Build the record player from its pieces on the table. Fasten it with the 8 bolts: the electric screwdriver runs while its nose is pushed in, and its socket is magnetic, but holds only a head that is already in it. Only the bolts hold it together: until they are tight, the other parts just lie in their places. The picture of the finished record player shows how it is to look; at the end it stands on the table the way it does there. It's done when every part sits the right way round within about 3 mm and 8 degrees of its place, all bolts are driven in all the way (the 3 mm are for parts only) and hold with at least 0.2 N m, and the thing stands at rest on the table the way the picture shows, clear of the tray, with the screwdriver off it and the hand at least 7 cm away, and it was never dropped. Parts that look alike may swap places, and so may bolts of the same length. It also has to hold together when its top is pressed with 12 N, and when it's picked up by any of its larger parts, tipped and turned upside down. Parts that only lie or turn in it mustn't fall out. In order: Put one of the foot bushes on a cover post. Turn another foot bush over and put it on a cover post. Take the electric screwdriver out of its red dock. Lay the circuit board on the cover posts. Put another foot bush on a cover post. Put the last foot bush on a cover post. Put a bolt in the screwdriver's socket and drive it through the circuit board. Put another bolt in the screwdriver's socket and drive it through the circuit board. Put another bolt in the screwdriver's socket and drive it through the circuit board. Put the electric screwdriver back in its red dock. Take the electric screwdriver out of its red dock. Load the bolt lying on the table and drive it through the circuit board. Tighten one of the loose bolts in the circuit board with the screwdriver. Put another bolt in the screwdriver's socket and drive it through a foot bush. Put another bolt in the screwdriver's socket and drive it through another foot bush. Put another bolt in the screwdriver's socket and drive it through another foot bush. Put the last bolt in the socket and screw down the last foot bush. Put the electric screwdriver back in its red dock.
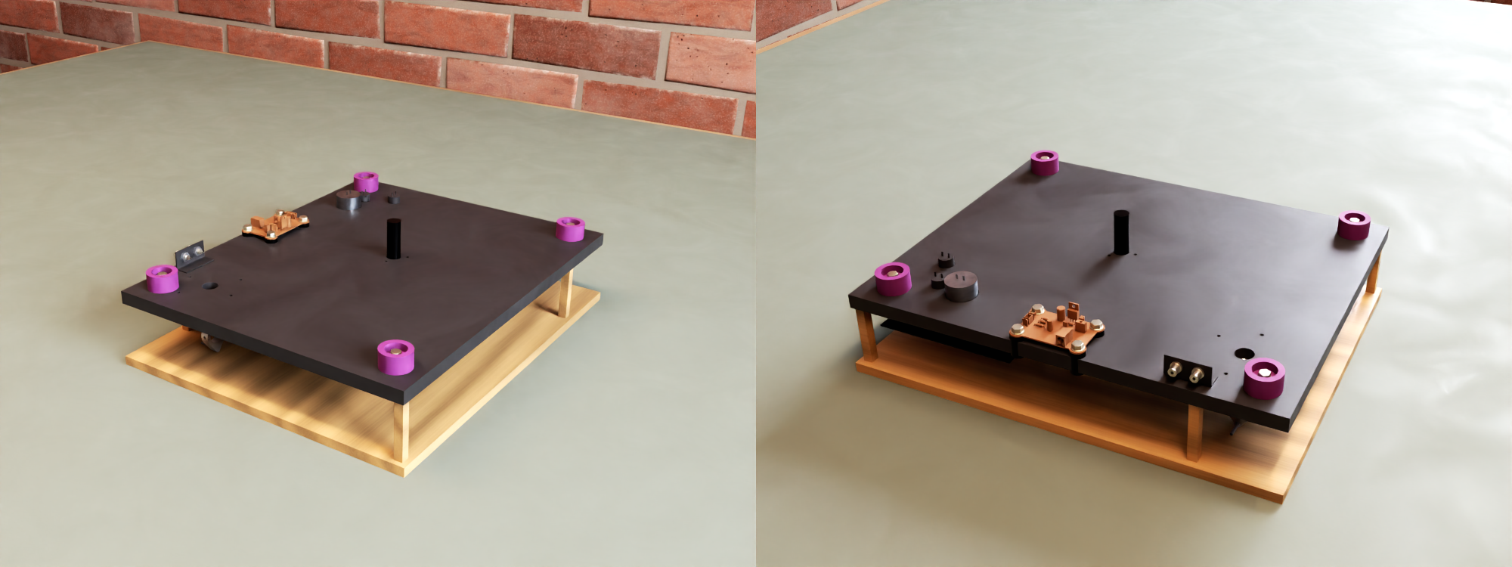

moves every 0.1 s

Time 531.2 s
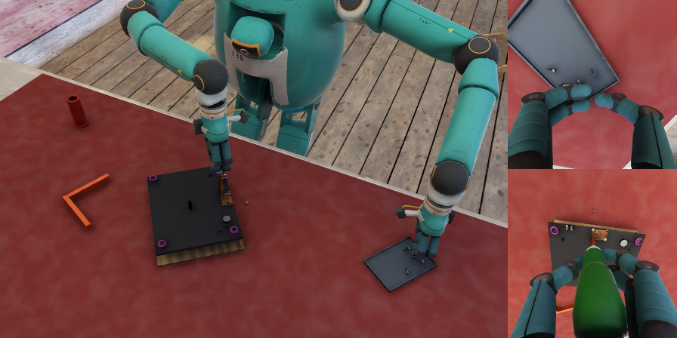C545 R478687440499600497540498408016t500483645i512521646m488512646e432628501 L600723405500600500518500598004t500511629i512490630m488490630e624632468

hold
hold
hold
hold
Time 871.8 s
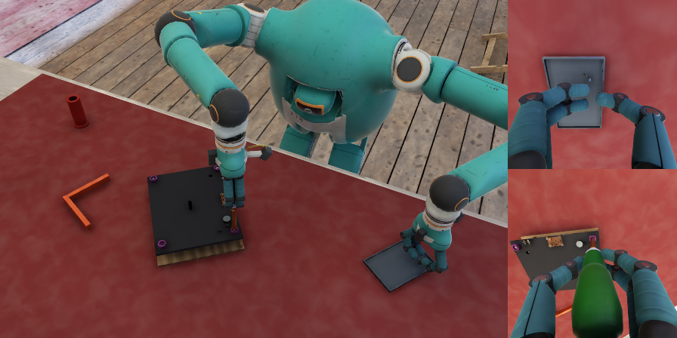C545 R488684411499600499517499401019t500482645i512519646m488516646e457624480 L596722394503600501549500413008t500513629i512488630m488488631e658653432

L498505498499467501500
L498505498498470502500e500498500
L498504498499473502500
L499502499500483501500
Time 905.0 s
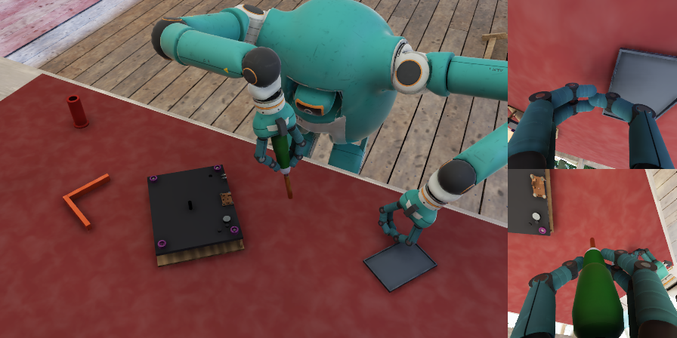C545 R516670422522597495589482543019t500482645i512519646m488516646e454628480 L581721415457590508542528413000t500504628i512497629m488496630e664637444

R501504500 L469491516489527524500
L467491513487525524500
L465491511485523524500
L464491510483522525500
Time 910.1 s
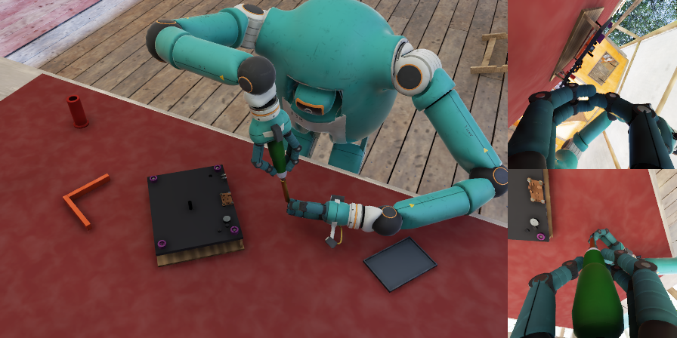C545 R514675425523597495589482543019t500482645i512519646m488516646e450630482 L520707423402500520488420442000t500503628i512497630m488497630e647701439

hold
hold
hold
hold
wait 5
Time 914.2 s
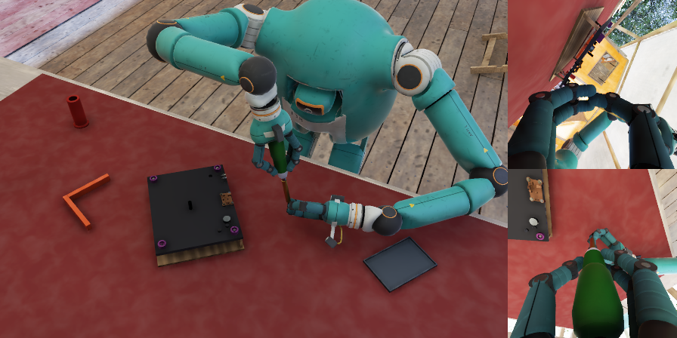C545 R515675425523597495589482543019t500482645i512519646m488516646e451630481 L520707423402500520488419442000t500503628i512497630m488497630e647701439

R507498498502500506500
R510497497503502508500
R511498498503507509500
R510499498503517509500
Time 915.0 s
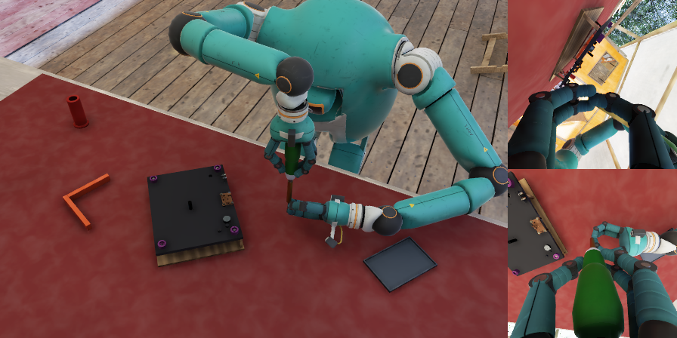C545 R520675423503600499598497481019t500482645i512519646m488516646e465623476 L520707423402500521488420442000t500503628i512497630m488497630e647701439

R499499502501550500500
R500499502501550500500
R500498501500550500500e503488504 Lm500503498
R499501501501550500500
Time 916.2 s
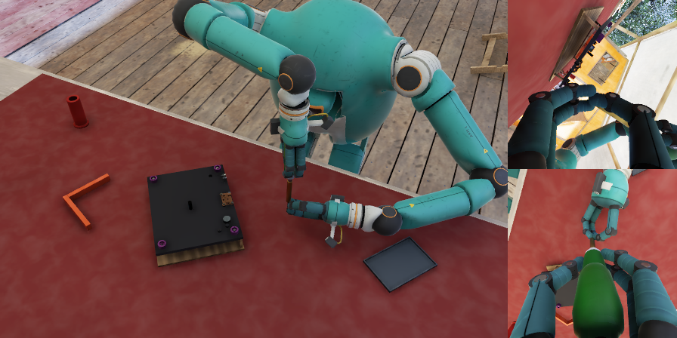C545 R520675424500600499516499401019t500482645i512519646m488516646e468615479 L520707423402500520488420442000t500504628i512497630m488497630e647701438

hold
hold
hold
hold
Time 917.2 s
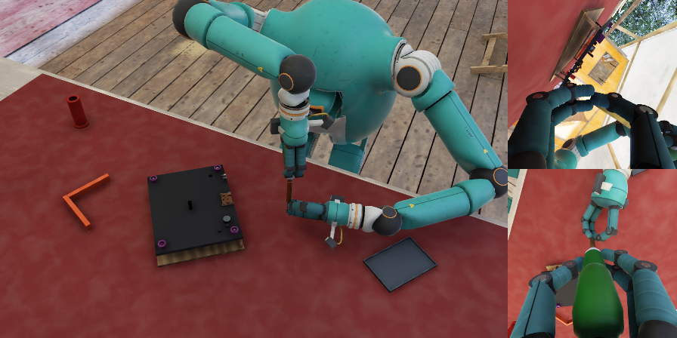C545 R520674424500600498516498401019t500482645i512519646m488516646e468615479 L520707423402500520488420442000t500508629i512493630m488493630e647701438

Lt500509501m500491500
hold
hold
hold
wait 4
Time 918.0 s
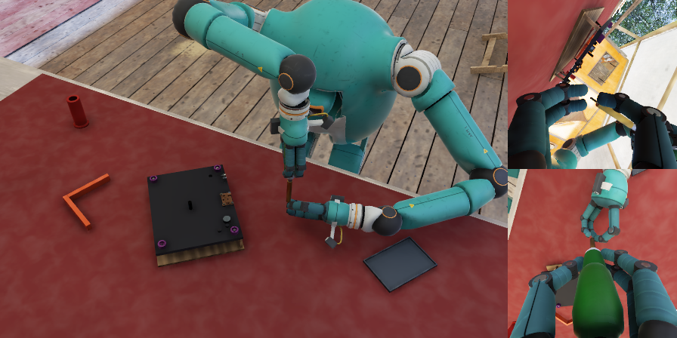C545 R520674424500600498516498401019t500482645i512519646m488516646e468615479 L520707423402500520488420442012t500515630i512486630m488486630e647701438

hold
hold
hold
hold
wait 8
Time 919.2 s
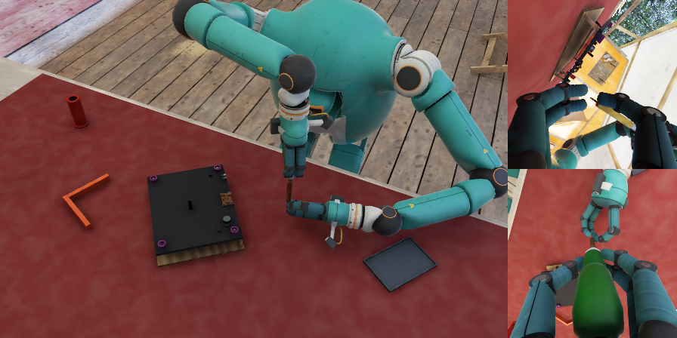C545 R520674424500600498516498401019t500482645i512519646m488516646e468615479 L520707423402500520488420442012t500515630i512486630m488486630e647701438

L502500500
L505500499
R500494500 L508501498
R499487499 L511501498500501500500t500498500i500502500m500502500
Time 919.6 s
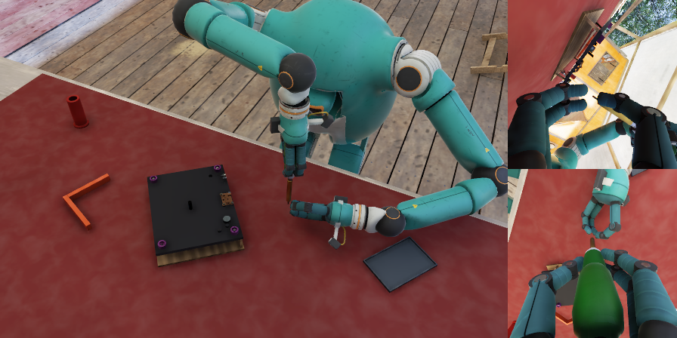C545 R520673424501600498516498401019t500482645i512519646m488516646e468614479 L523707423402500521487419442012t500515630i512486630m488486630e648701439

R490484496500498500500 L518498497t500497499i500501500m500501500
R479486493500496500500 L523495495t500496498i500502499m500502499
R466493490500493500500 L523492495t500495497i500503498m500503498
R456500486500491500500e481506506 L521490495t500496498i500503499m500503499
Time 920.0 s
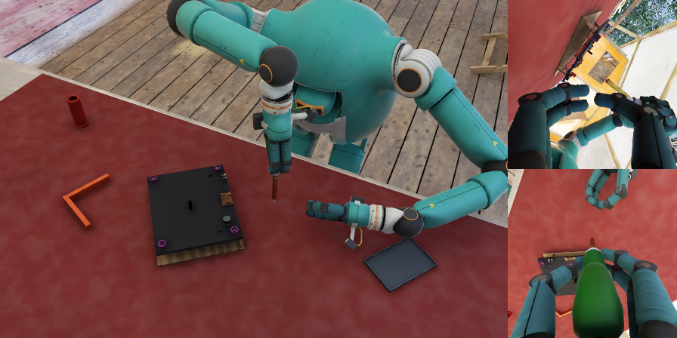C545 R508669420501600498524498403019t500482645i512519646m488516646e464615481 L533705421402501521487419442004t500510627i512489629m488488629e655698442

R451504485500491500500 L513493497
R452505487499490501500 Lt500504503i500499502m500499502
R453506487499490501500
R453504487500490500500 Lt500504502i500498501
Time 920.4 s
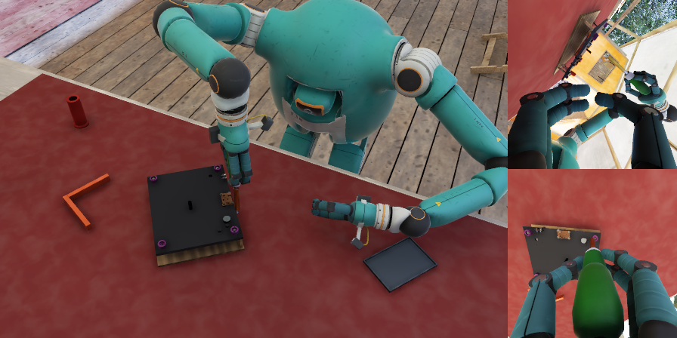C545 R487671414501600498538498408018t500482645i512519646m488516646e456619483 L535704420402501521487420442007t500512629i512489630m488488630e657696444

R454503487500491500500
R455503486499491501500e494508500
R454504485499490501500
R453504485500490501500
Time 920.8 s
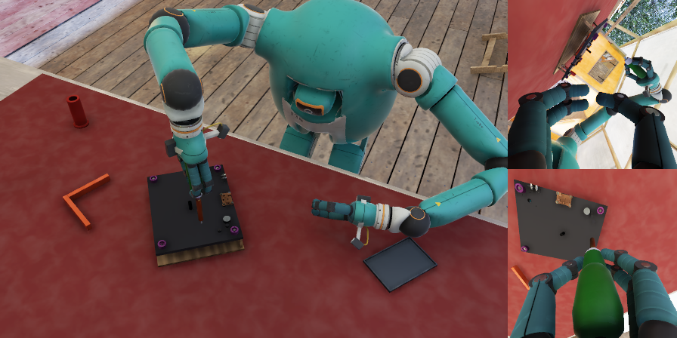C545 R466673408501600498552498414018t500482645i512519646m488516646e453624483 L535704420402500521487420442008t500513630i512488630m488488631e657696444

R453506485500490501500
R455507486499491501500
R463511489499492501500
R473514491500494501500
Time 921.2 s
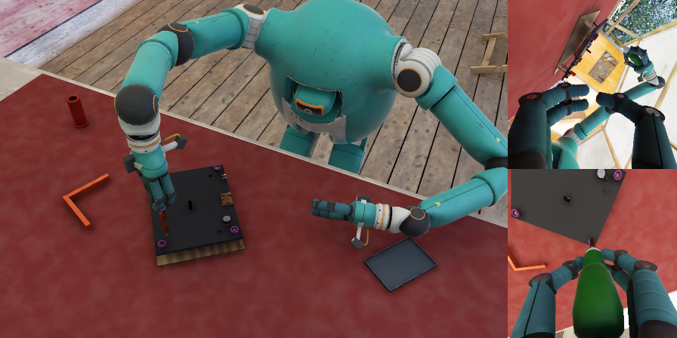C545 R448678403501600498562498422018t500482645i512519646m488516646e455631478 L535704420402500521487420442008t500513630i512488630m488488631e657696444

R486515494
R497513498
R501507500
hold
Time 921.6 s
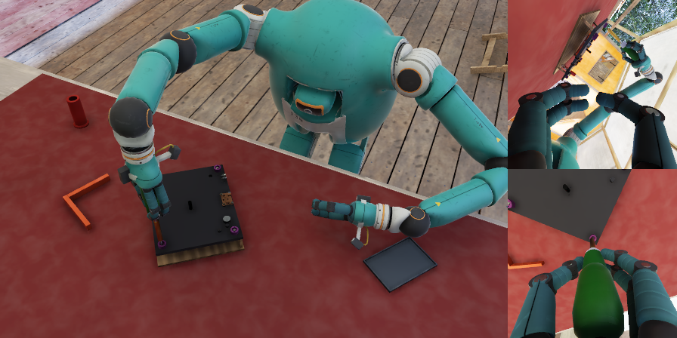C545 R446682402500600498563498422018t500482645i512519646m488516646e456635476 L535704420402500521487420442008t500513630i512488630m488488631e657696444

hold
hold
R500499500
hold
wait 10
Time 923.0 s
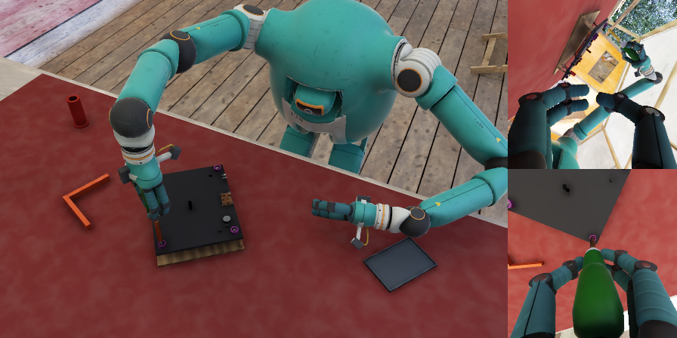C545 R446682402500600498563498422018t500482645i512519646m488516646e456635476 L535704420402500521487420442008t500513630i512488630m488488631e657696444

hold
hold
hold
hold
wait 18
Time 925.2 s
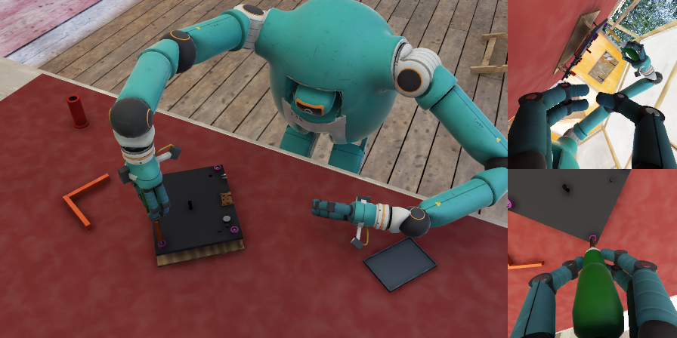C545 R446682402500600498563498422018t500482645i512519646m488516646e456635476 L535704420402500521487420442008t500513630i512488630m488488631e657696444

hold
hold
hold
hold
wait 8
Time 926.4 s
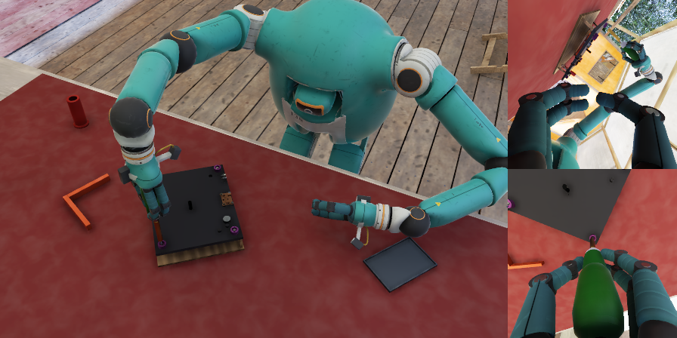C545 R446682402500600498563498422018t500482645i512519646m488516646e456635476 L535704420402500521487420442008t500513630i512488630m488488631e657696444

hold
R501500500
R501501500
R501501499
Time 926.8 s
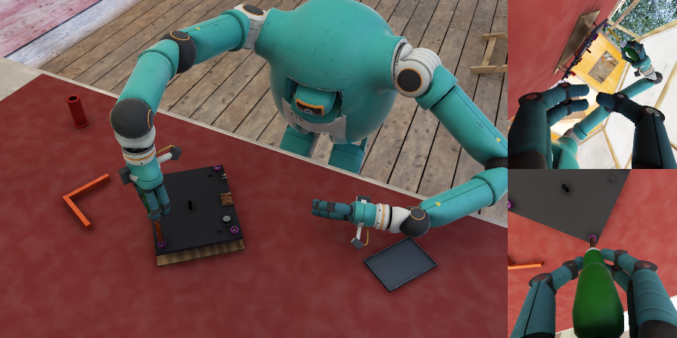C545 R446683401500600498563498422018t500482645i512519646m488516646e456635476 L535704420402500521487420442008t500513630i512488630m488488631e657696444

R501501499
R501502500
R500502500
hold
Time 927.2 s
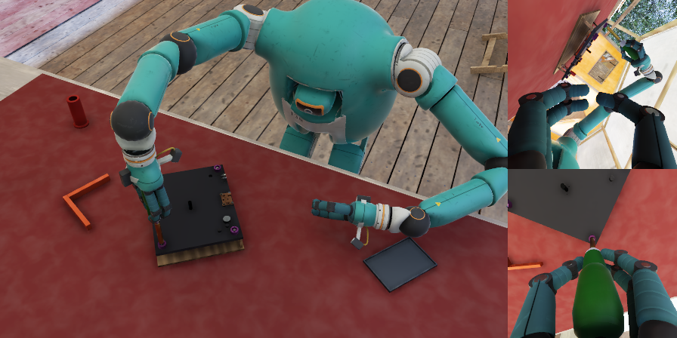C545 R446684401500600498563498422018t500482645i512519646m488516646e456635476 L535704420402500521487420442008t500513630i512488630m488488631e657696444

hold
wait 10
R500500501
R500502500
R500503500
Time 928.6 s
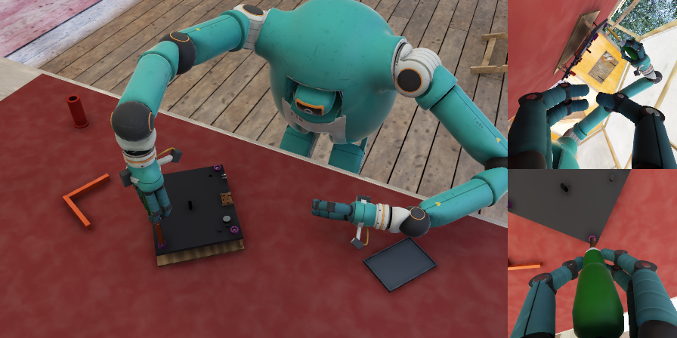C545 R446684401500600498563498422018t500482645i512519646m488516646e456636476 L535704420402500521487420442008t500513630i512488630m488488631e657696444

R501503500
hold
R500501500
hold
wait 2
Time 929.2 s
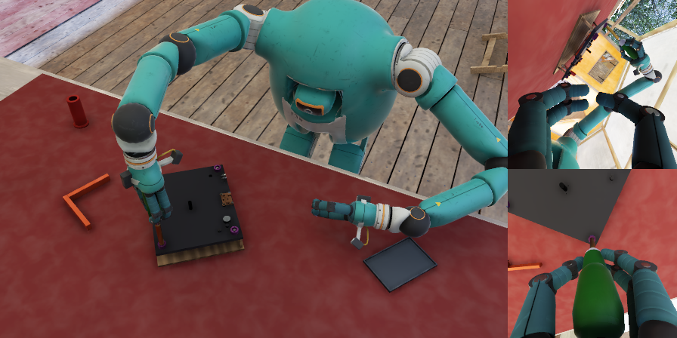C545 R446685401500600498563498422018t500482645i512519646m488516646e456636476 L535704420402500521487420442008t500513630i512488630m488488631e657696444

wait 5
Rm500485494
R500500500
R500498500
R500497500
R500499500
R500500500
hold
R500500500
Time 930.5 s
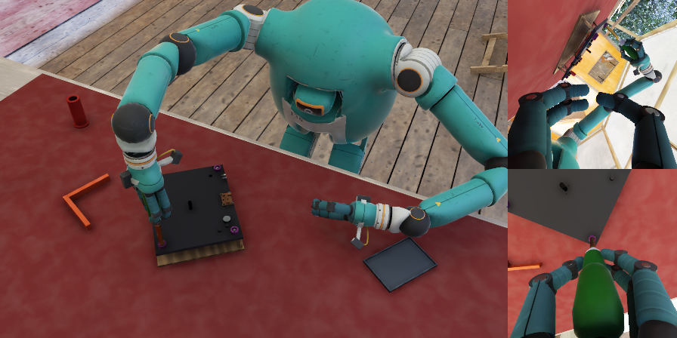C545 R446685401500600498563498422018t500482645i512519646m488516646e456636476 L535704420402500521487420442008t500513630i512488630m488488631e657696444

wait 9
R500498500
hold
R500499499
R500501499
hold
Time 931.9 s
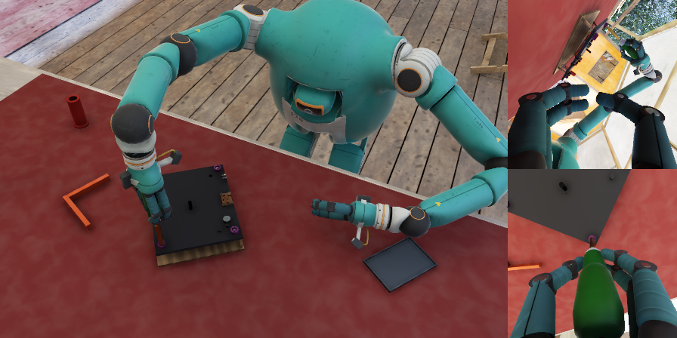C545 R446685401500600498563498422018t500482645i512519646m488516646e456636476 L535703420402500521487420442008t500513630i512488630m488488631e657696444

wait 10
R499498500
hold
R500499500
R500500500
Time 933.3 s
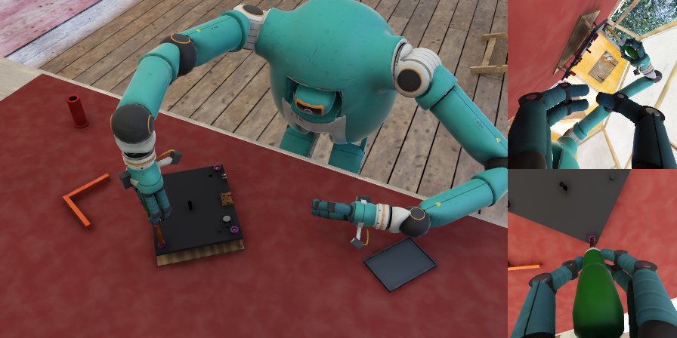C545 R446685401500600498563498422018t500482645i512519646m488516646e456636476 L535704420402500521487420442008t500513630i512488630m488488631e657696444

Re499497502
hold
R500500500
hold
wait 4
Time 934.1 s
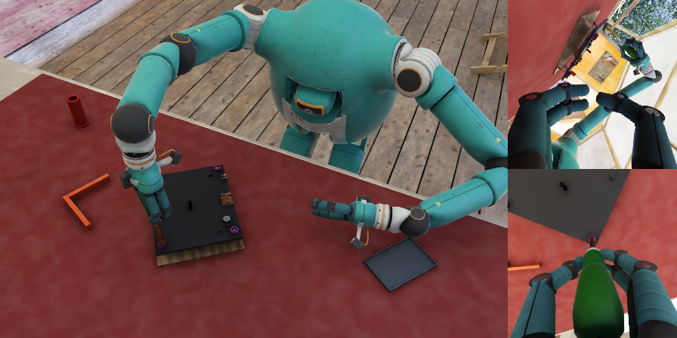C545 R446685401500600498563498422018t500482645i512519646m488516646e456636476 L535704420402500521487420442008t500513630i512488630m488488631e657696444

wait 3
R499499500
R499498500
R500499500
R500501500
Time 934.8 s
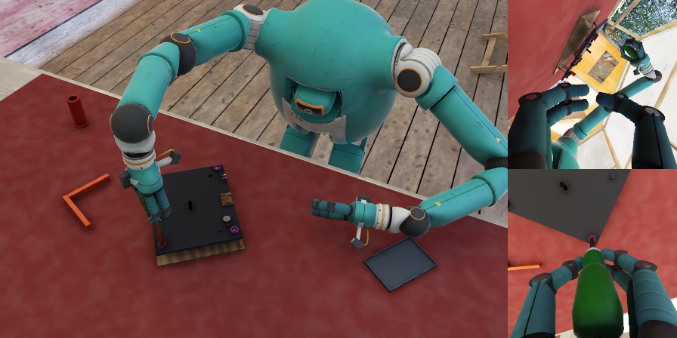C545 R446685401500600498563498422018t500482645i512519646m488516646e456636476 L535704420402500521487420442008t500513630i512488630m488488631e657696444

R500501501
hold
hold
hold
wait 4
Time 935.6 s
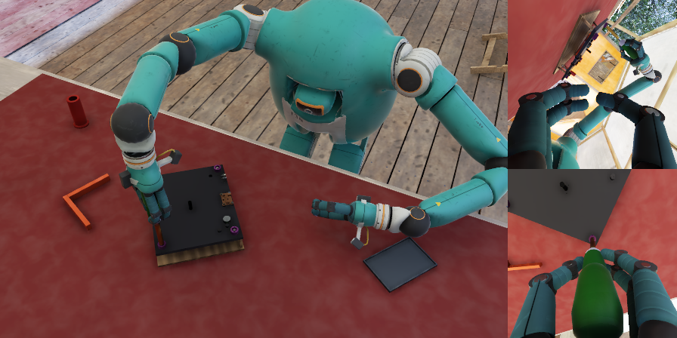C545 R446685401500600498563498422018t500482645i512519646m488516646e456636476 L535704420402500521487420442008t500513630i512488630m488488631e657696444

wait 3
R500499500
R500498501
R500499501
R499500501
hold
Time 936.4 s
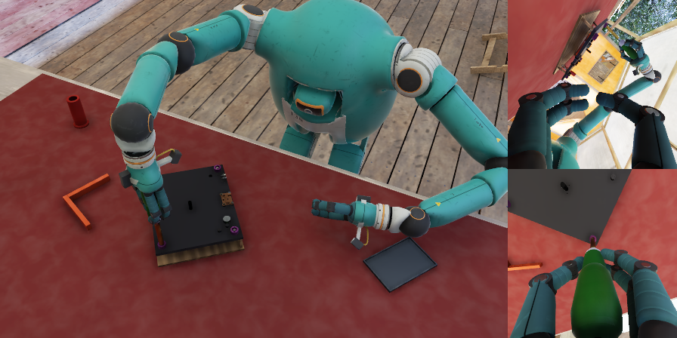C545 R446685402500600498563498422018t500482645i512519646m488516646e455636477 L535704420402500521487420442008t500513630i512488630m488488631e657696444

R500500500
hold
hold
Ri500479492
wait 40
R500498500
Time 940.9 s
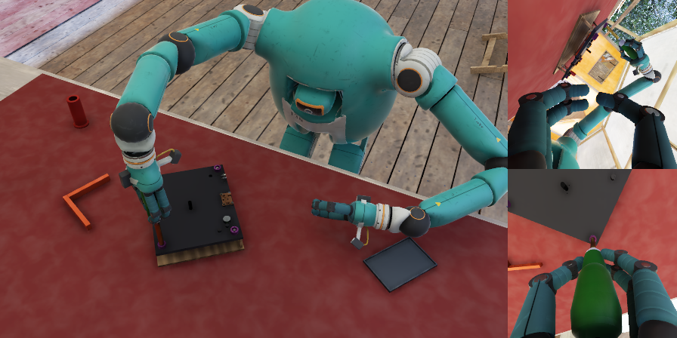C545 R446685402500600498563498422018t500482645i512519646m488516646e455636477 L535704420402500521487420442008t500513630i512488630m488488631e657696444

R500496501
R500497501
R500499501
R500501500
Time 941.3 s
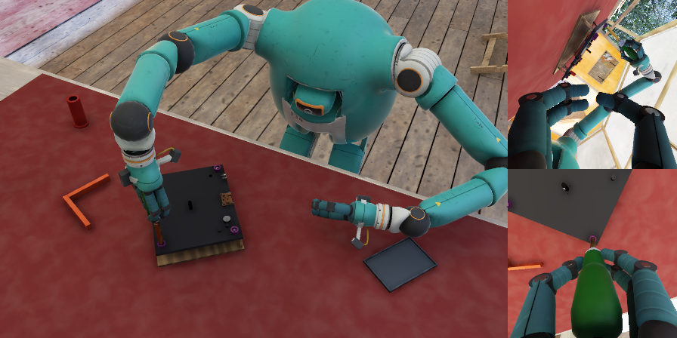C545 R446685402500600498563498422018t500482645i512519646m488516646e455635477 L535704420402500521487420442008t500513630i512488630m488488631e657696444

R500502500
hold
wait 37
R500500500
R501498499
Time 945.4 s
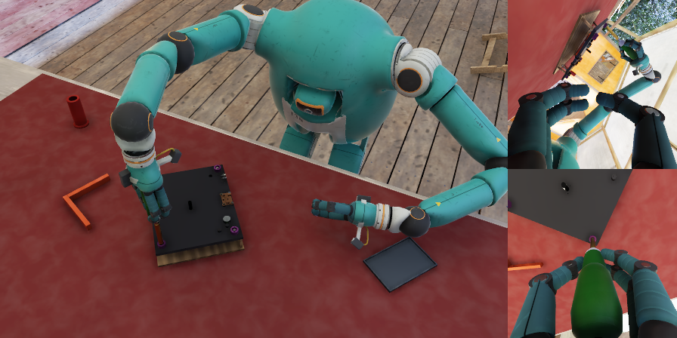C545 R446685402500600498563498422018t500482645i512519646m488516646e455636477 L535704420402500521487420442008t500513630i512488630m488488631e657696444

hold
R501499499
R500500500
hold
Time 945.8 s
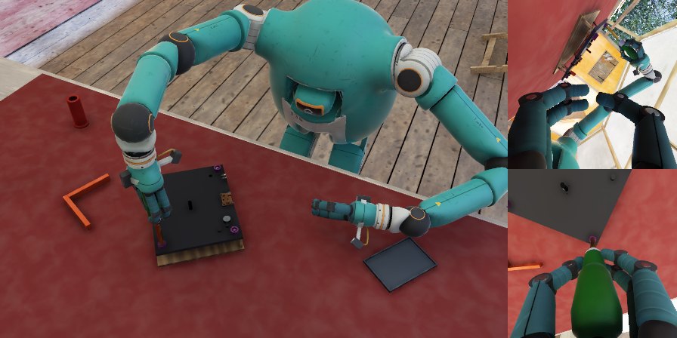C545 R446685401500600498563498422018t500482645i512519646m488516646e455636476 L535703420402500521487420442008t500513630i512488630m488488631e657696444

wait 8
R500500500
R500501500
hold
hold
hold
hold
hold
hold
Rm500486495
hold
hold
hold
R500503500
R500506500
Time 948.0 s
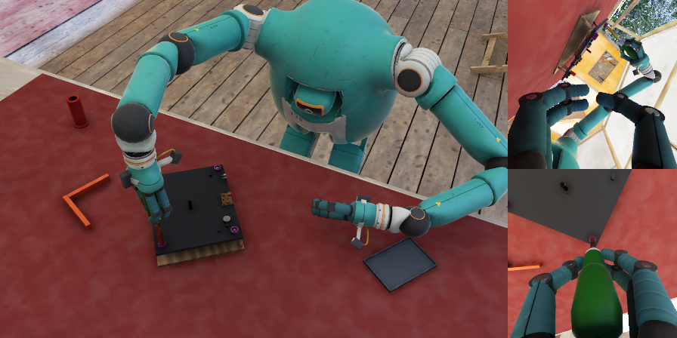C545 R446686401500600498563498422018t500482645i512519646m488516646e455636477 L535703420402500521487419442008t500513630i512488630m488488631e657696444

R500508501
hold
Re499499501
R500506500
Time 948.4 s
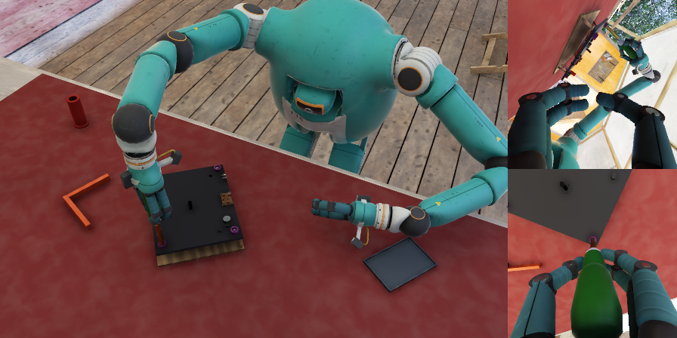C545 R446686402500600497563498422018t500482645i512519646m488516646e454636477 L535703420402500521487419442008t500513630i512488630m488488631e657696444

hold
hold
R499506500
hold
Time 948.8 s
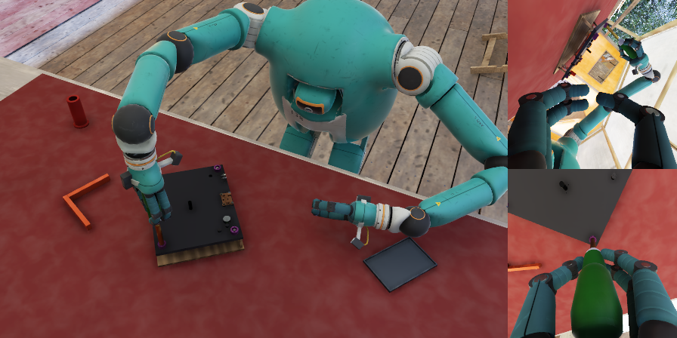C545 R446686402500600497563498422018t500482645i512519646m488516646e454636477 L535704420402500521487420442008t500513630i512488630m488488631e657696444

hold
R500506500
hold
hold
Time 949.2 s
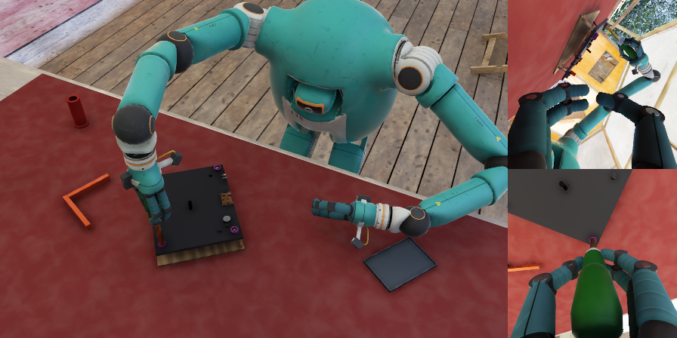C545 R446687402500600497563498422018t500482645i512519646m488516646e454636477 L535703420402500521487419442008t500513630i512488630m488488631e657696444

R500506500
R500507501
hold
R499507500
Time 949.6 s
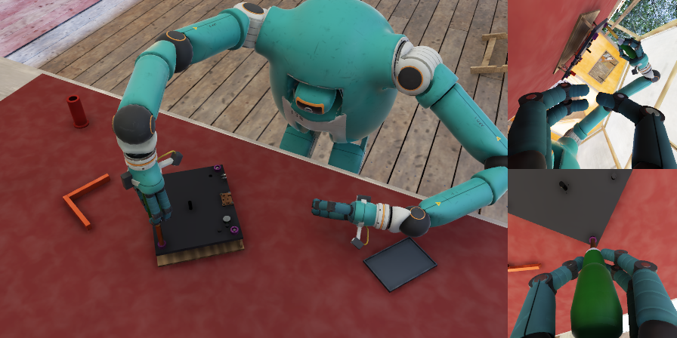C545 R446687402500600497563498422018t500482645i512519646m488516646e454636478 L535703420402500521487419442008t500513630i512488630m488488631e657696444

hold
hold
hold
R500507500
